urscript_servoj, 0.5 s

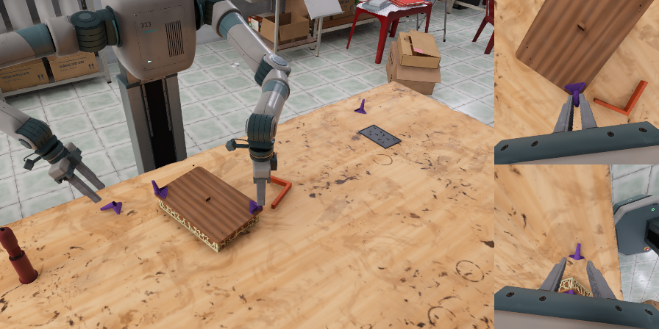R joints 74 91 -101 125 -90 43 -34, 417 -403 842, 23 41 -88, -88 48 0, 50. L joints 74 2 -73 51 -113 93 -76, 744 -2 858, 0 1 -100, -84 54 0, 14. Torso joints 708. Base. Camera 1458 -526 1684, -66 44 -62, 55 83 0
servoj([1.2883, 1.5860, -1.7703, 2.1773, -1.5692, 0.7420, -0.6012]) # right
rq_move(155) # right
servoj([1.2984, 0.0311, -1.2757, 0.8976, -1.9775, 1.6214, -1.3293]) # left
rq_move(227) # left
set_torso([0.708])
set_base([0.000, 0.000, 0.0000])

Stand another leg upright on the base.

servoj([1.2882, 1.5860, -1.7703, 2.1770, -1.5684, 0.7420, -0.6018]) # right
servoj([1.2951, 0.0353, -1.2772, 0.9068, -1.9787, 1.6196, -1.3242]) # left
rq_move(255) # left
set_base([0.000, 0.000, -0.0004])
